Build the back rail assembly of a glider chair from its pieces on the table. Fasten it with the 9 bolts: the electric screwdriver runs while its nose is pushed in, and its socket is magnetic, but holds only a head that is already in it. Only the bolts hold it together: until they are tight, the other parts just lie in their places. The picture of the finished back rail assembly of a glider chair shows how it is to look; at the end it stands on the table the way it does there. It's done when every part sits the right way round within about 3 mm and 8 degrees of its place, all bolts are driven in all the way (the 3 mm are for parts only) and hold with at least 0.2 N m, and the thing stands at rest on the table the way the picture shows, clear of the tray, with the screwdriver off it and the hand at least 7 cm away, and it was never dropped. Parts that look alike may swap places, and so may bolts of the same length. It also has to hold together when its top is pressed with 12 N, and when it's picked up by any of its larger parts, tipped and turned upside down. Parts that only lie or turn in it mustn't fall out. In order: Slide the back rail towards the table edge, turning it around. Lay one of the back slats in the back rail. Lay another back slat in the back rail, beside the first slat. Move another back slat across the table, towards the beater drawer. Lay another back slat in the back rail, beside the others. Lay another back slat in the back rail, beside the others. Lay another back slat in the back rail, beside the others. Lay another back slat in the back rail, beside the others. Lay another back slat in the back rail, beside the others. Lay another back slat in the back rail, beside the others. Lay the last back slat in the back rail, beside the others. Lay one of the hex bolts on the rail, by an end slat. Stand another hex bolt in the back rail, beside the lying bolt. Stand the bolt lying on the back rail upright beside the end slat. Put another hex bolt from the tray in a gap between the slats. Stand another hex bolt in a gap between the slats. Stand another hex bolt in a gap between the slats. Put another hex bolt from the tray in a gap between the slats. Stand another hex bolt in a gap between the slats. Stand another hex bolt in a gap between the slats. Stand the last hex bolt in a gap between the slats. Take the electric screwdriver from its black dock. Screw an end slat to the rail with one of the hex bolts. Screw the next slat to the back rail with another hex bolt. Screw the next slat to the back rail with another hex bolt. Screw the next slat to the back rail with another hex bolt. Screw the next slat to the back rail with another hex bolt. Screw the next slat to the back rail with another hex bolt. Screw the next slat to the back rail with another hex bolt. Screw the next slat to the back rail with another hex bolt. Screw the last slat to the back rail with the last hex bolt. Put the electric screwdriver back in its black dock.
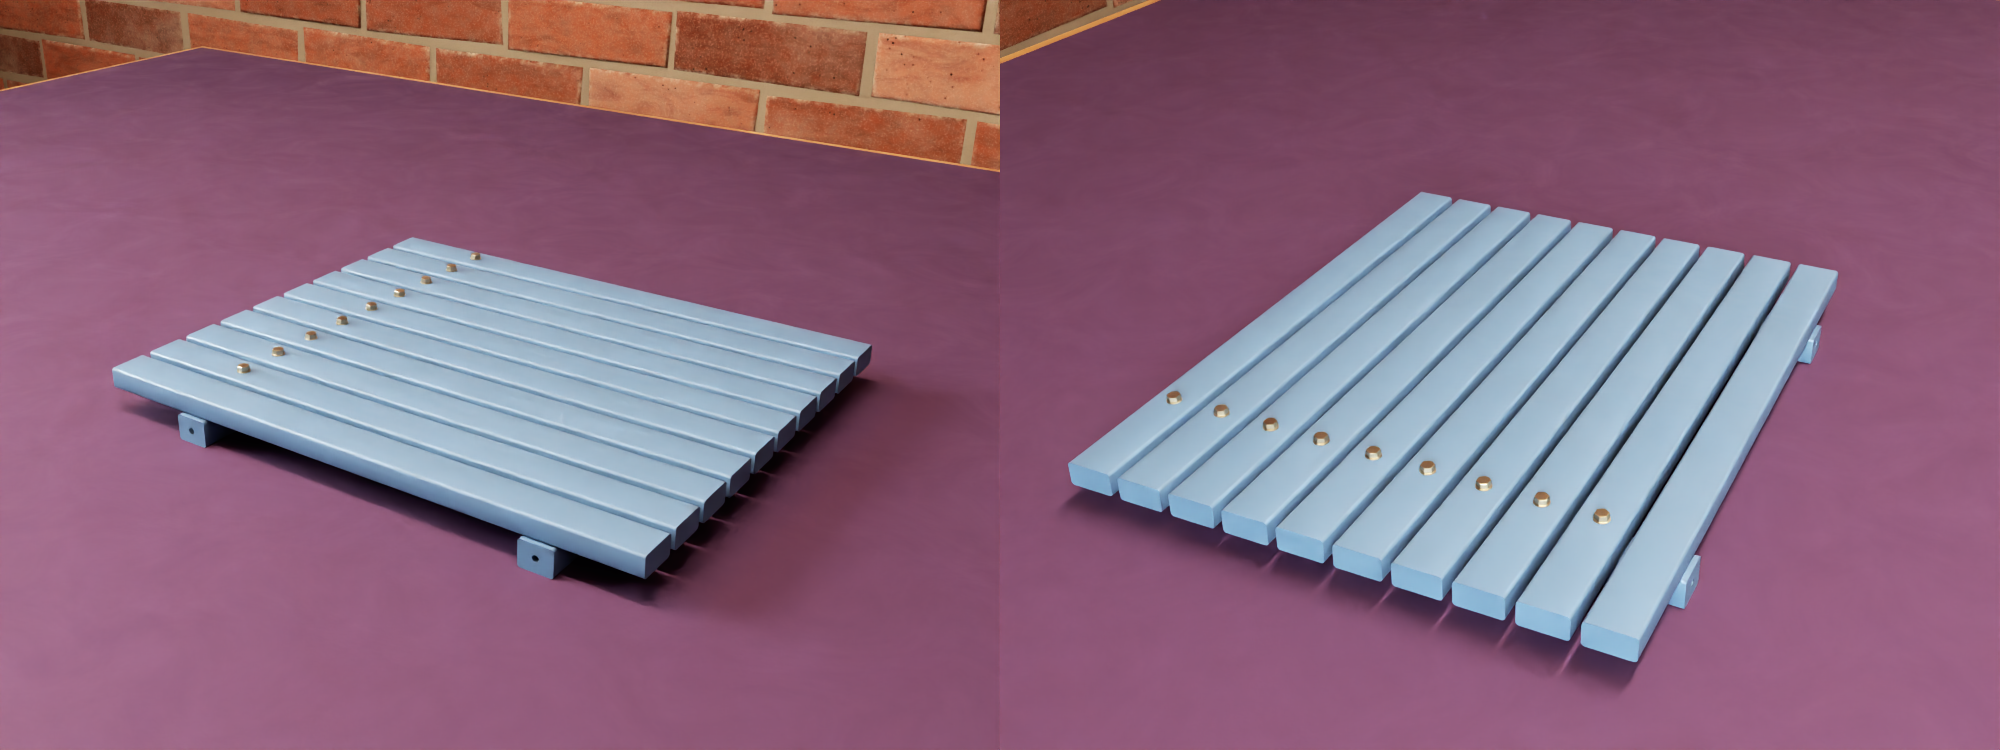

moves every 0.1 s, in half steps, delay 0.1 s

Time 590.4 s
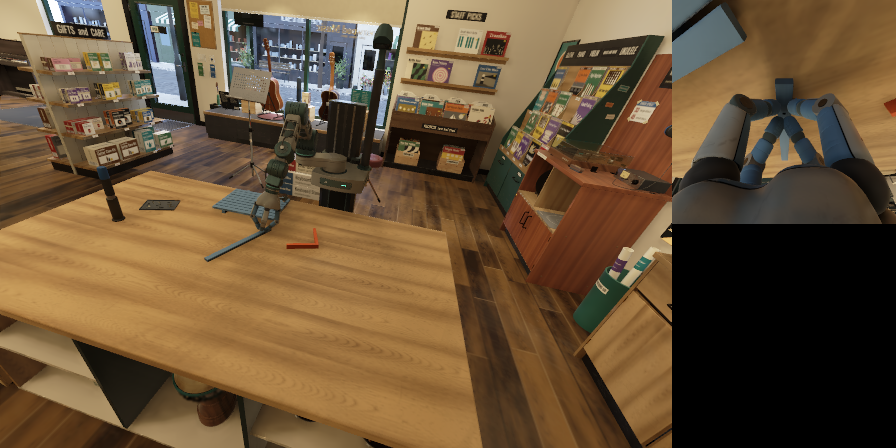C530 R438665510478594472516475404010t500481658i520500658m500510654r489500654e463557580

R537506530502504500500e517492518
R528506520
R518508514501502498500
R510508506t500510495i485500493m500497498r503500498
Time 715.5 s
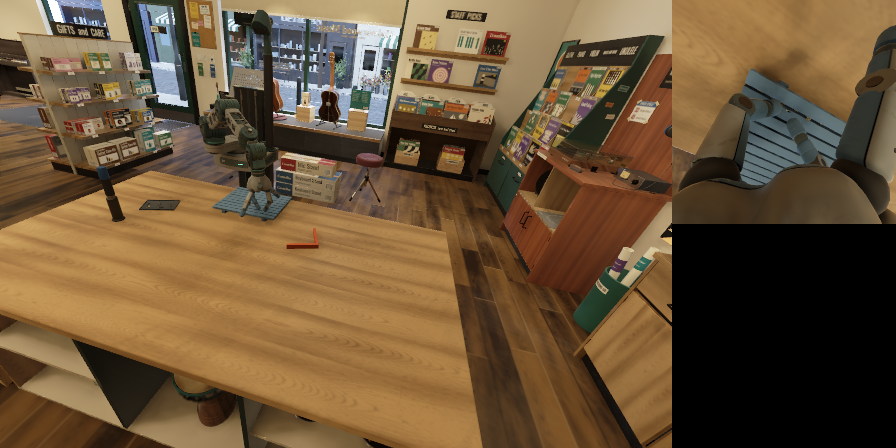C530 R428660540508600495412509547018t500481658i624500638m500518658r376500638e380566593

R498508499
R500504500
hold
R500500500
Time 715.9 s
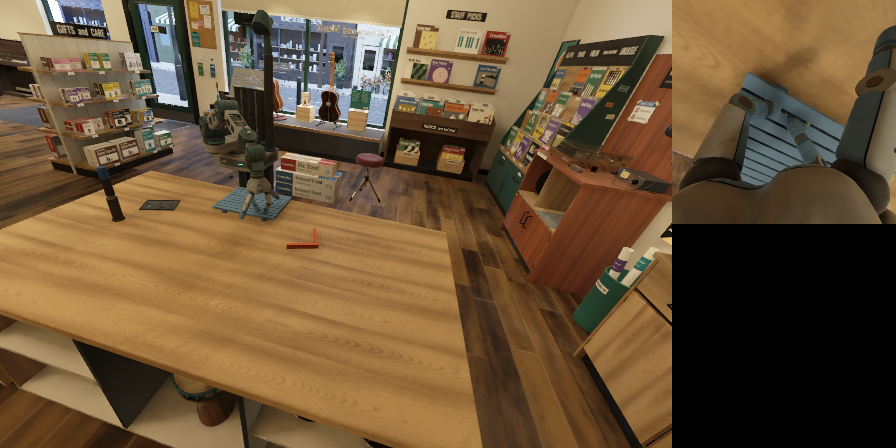C530 R428662540508600495412510547018t500481658i624500638m500518658r376500638e380566593

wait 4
R500504500
R500506502
hold
R500504500
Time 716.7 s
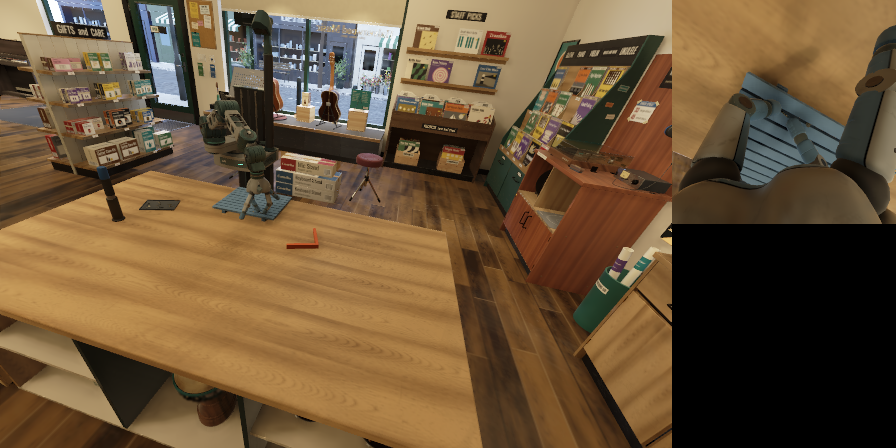C530 R428662540508600495412510547018t500481658i624500638m500518657r376500638e381567593

hold
hold
hold
Rm500502501
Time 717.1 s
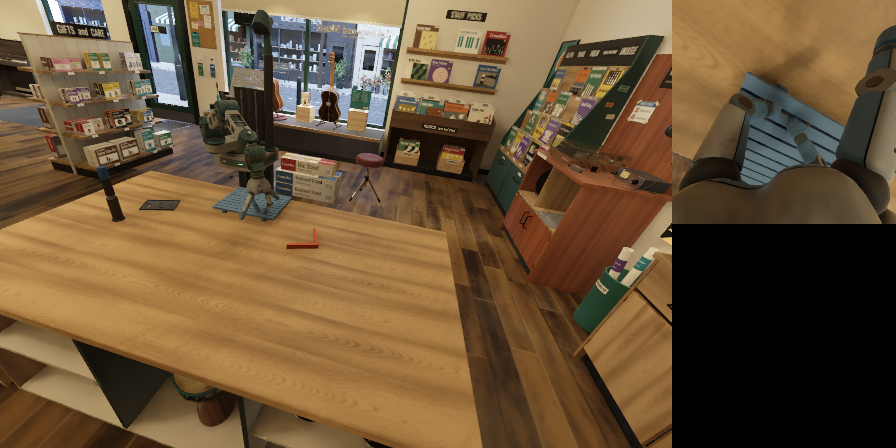C530 R428662540508600495412509547017t500481658i624500638m500517657r376500638e381567593

hold
hold
hold
Rm500503501
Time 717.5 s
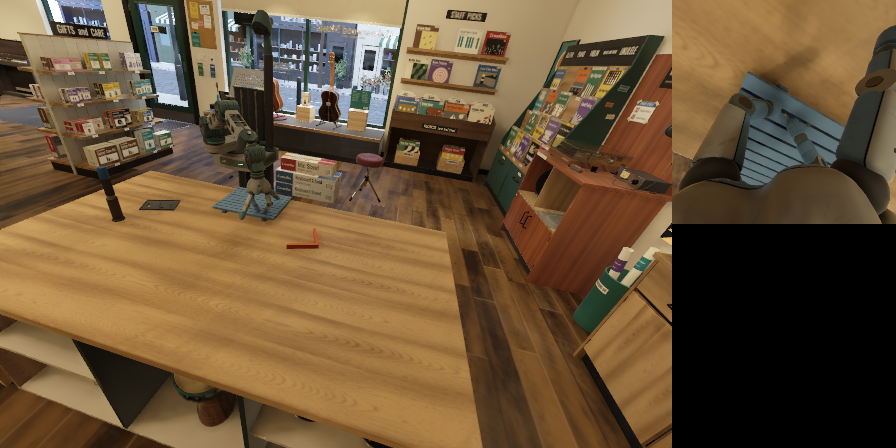C530 R428662540508600495412509547017t500481658i624500638m500517657r376500638e381567593

Rt500505500m500497501
Rm500496501
Rt500505500
Rt500502499m500498499
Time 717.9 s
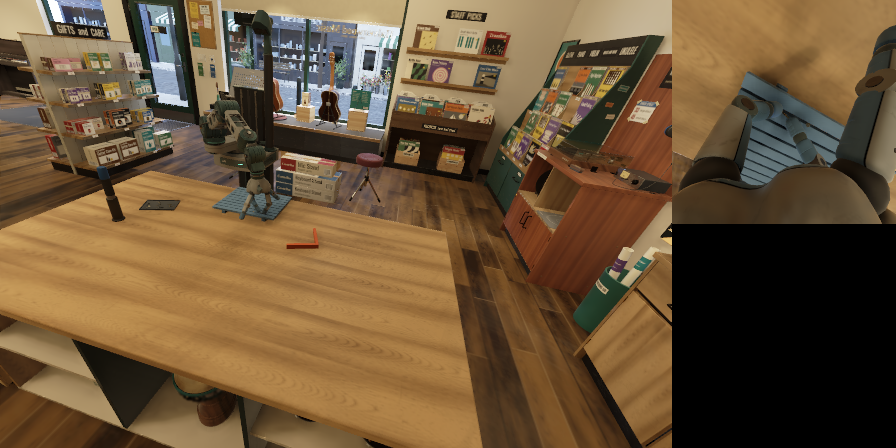C530 R428662540508600495412509547010t500486658i624500638m500514657r376500638e381567593

Rt500505498i497500502m500493497r501500501
Rt500508496i493500506m500489494r505500504
Rt500508496m500488494r507500506
Ri493500505r507500506
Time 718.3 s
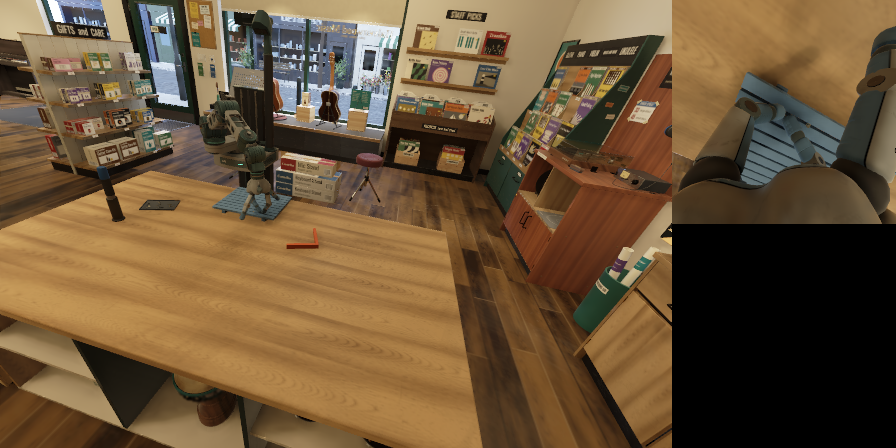C530 R428662540508600495412510547003t500489656i621500640m500511656r378500640e381567593

Ri493500505m500490495r507500505
Ri493500505r507500505
Rt500506497i493500505m500491495r507500505
Ri493500505r507500505
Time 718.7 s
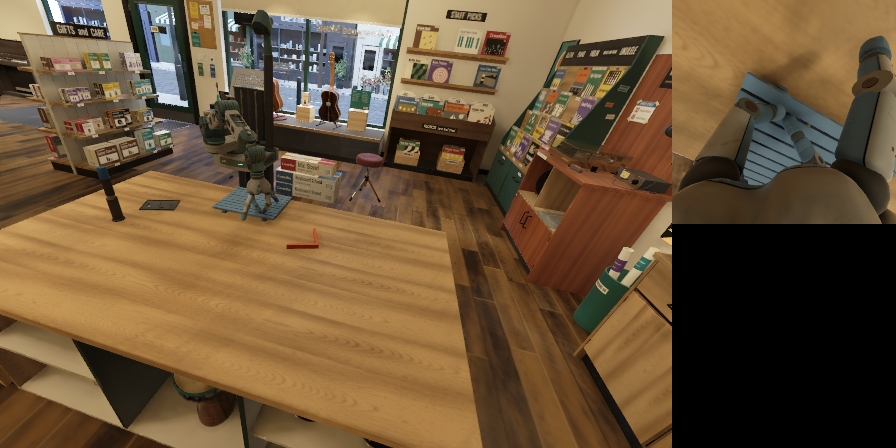C530 R428662540508600495412510547003t500489656i612500648m500511656r388500647e381567593

Ri493500504r507500505
Ri493500504m500492496
Ri493500504r502500501
Rt500505498i493500504r498500498
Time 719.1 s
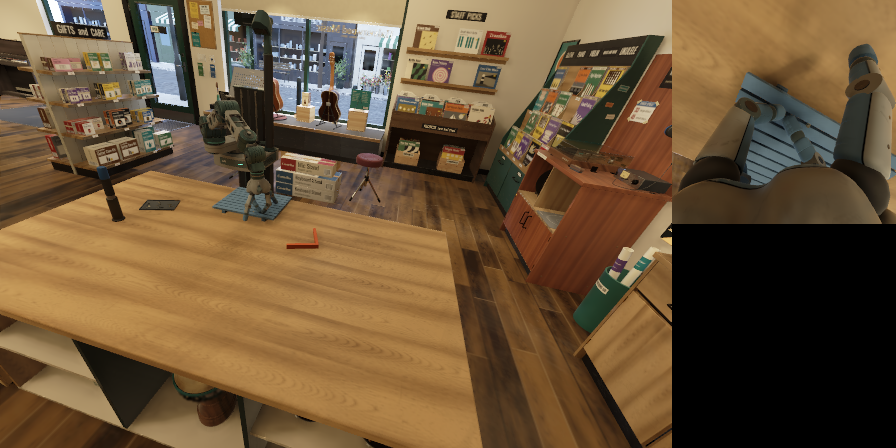C530 R428662540508600495412510547003t500489656i603500653m500511656r395500653e381567593

Rr498500498
Ri497500501r502500501
R500498500m500493496r506500503
R499494502
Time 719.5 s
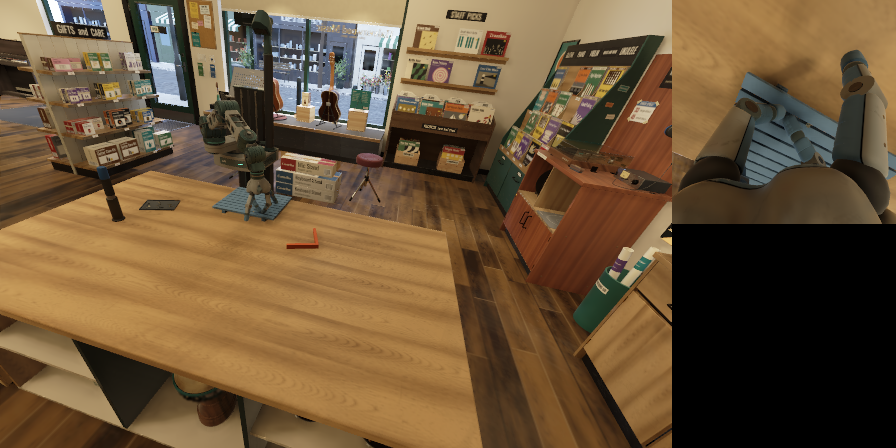C530 R428662540508600495412510547002t500489657i598500656m500511656r394500651e381567593

R500486502t500504498m500494497r504500502
R500478502500498500500i501500500r504500502
R506474507501490504500t500503498i502500499m500495497r502500501
R510476514502480508500i502500499
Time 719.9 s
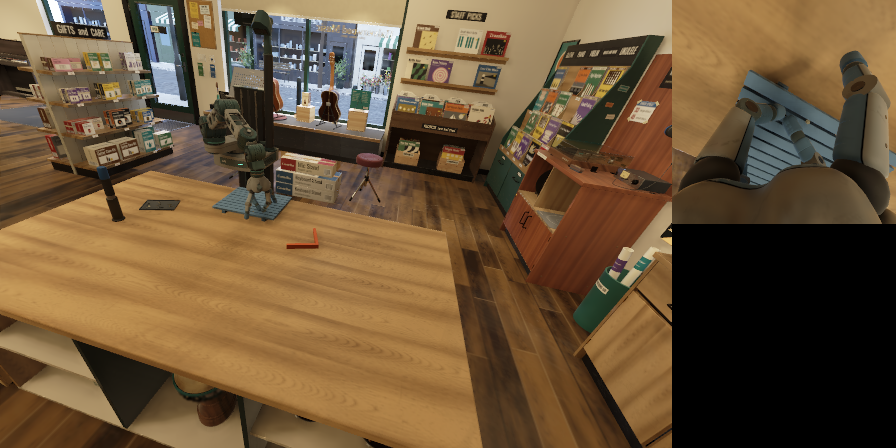C530 R428659540508600495412509546002t500489657i598500656m500511656r400500655e380565594

R516484521504472509500i503500499r499500499
R514494523505468511500i502500499m500494497
R511502518504476509500t500505497i499500500m500493496r500500499
R507504513501486506500m500492496r501500501
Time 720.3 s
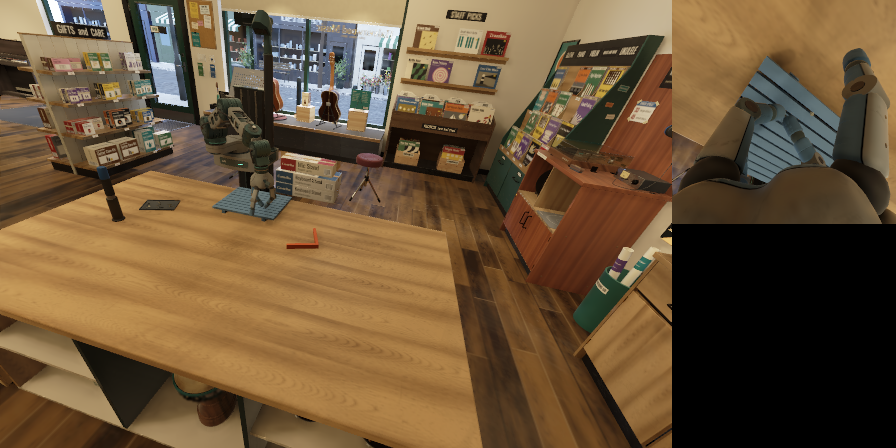C530 R430656544503600499404503529002t500489656i600500655m500511656r400500655e384564595

R503502505500494502500i498500501r502500501
Rt500506497m500491495
R500500500i499500501
hold
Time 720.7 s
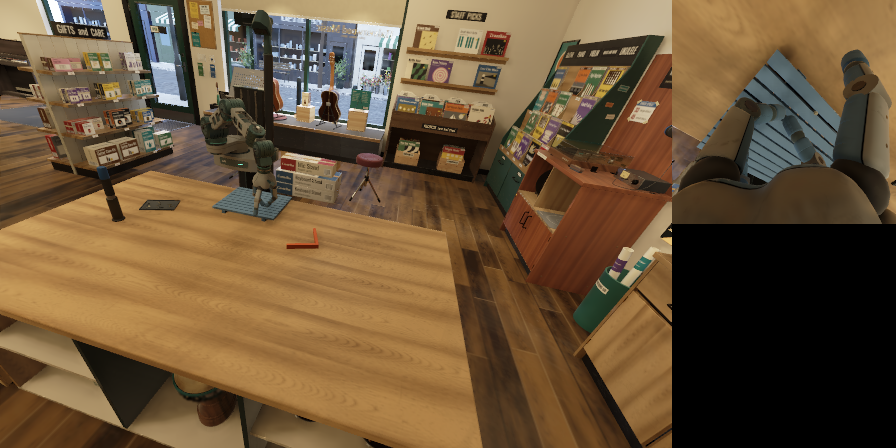C530 R431657546500600500403500523002t500490656i598500656m500511656r402500655e386565595

Rm500490495
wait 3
Rm500491495
hold
Rt500505498m500492496
R496504493
R494508485
R490512476t500504498m500493496
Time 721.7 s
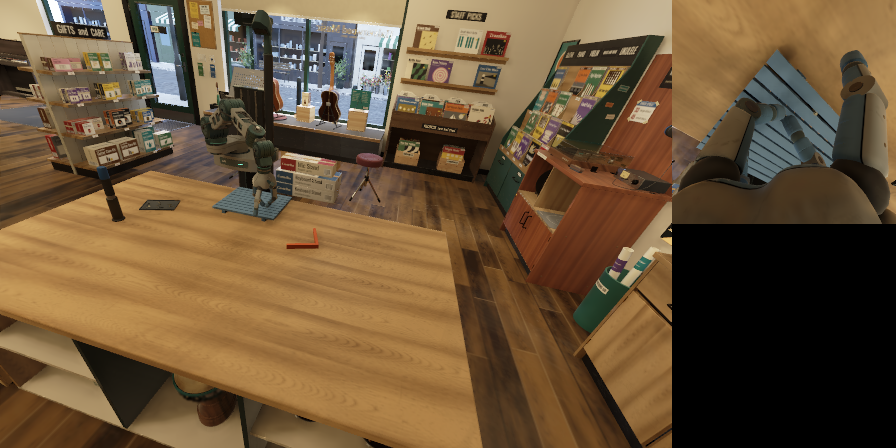C530 R431657545500600500403500523002t500490656i598500656m500511656r402500655e386566594

R486516470m500494496
R486518477t500503498m500494497
R490518486i502500499m500495497r498500500
R496512493m500494497r498500499
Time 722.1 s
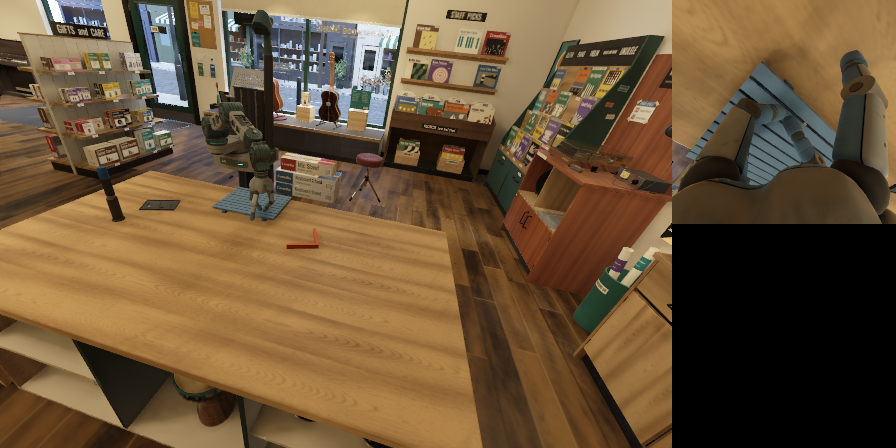C530 R429660540500600500403500523002t500490656i598500656m500511656r402500655e386568591

R499508496t500504498i501500499m500493496r499500500
Rt500505498m500492496r501500500
Ri499500500
Rr502500501
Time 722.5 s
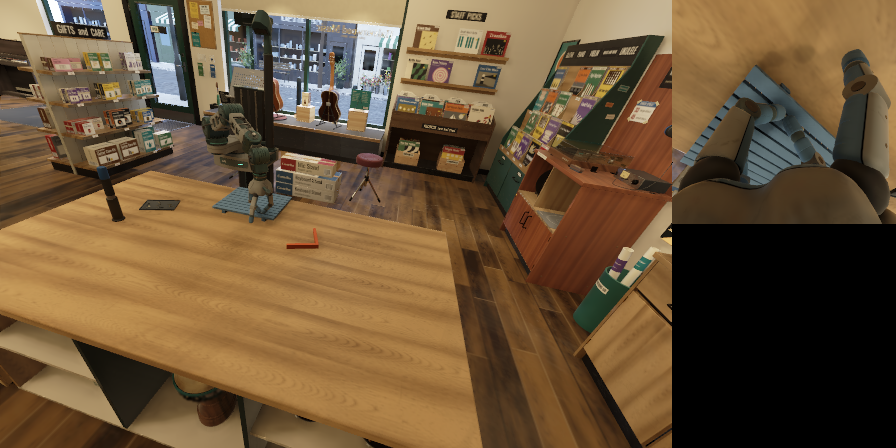C530 R428662539500600500403500523002t500490656i599500655m500511656r401500655e386569591

Ri499500501
Rt500504498m500493496
Rt500503498
Ri501500500m500494497r499500499
Rt500499499i509500495m500498498r491500495
Rt500495501i519500488m500504501r479500487
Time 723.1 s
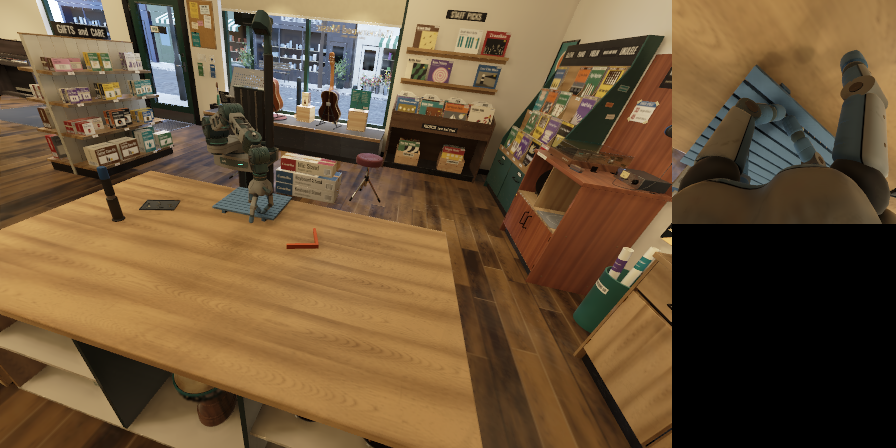C530 R428662539500600500403500523002t500490656i598500656m500511656r403500656e386569591

Rt500492501i518500488m500508501r481500488
Rt500493502i516500489m500508502r486500490
Ri511500491r490500492
Rr493500494
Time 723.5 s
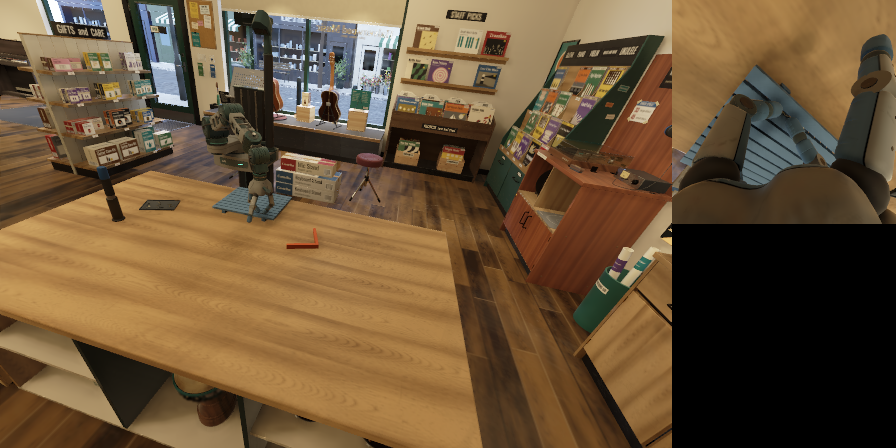C530 R428662539500600500403500523017t500482657i619500642m500517657r382500643e386569591

hold
hold
R500496500
R500492500
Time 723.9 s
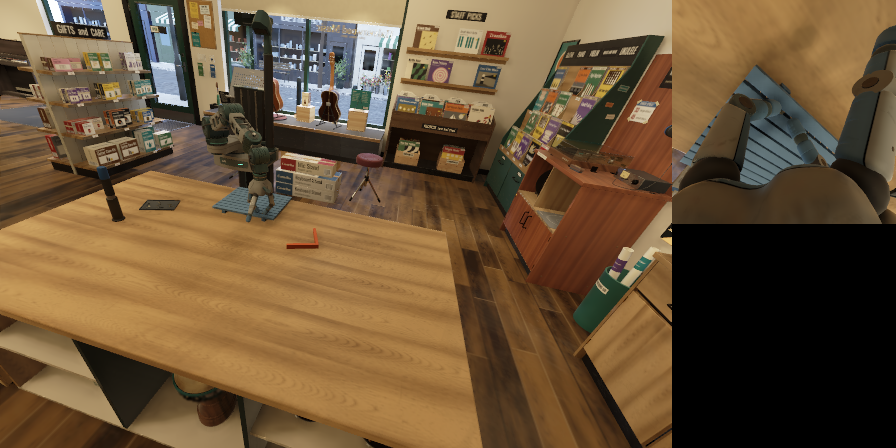C530 R428662539500600500403500523018t500481658i624500638m500518657r376500638e386569591

R500486500
R501482504
R508480516e499492513
R513480528
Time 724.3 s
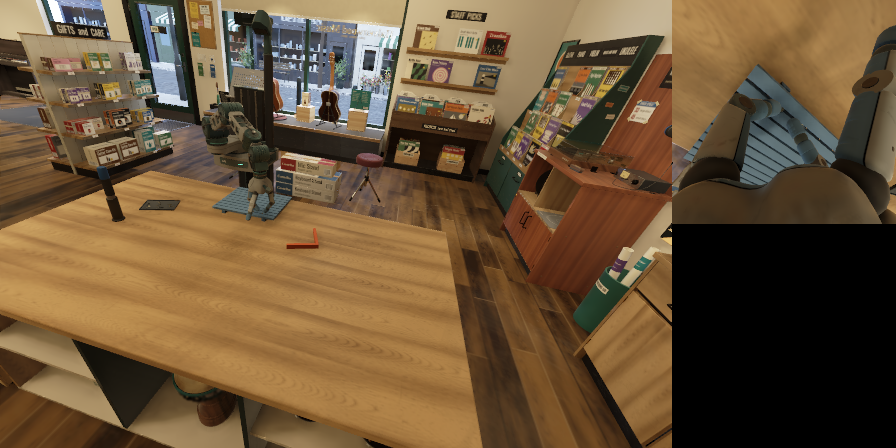C530 R429659540500600500403500523018t500481658i624500638m500518657r376500638e385567592

R514484531
R513490528
R508498516
hold
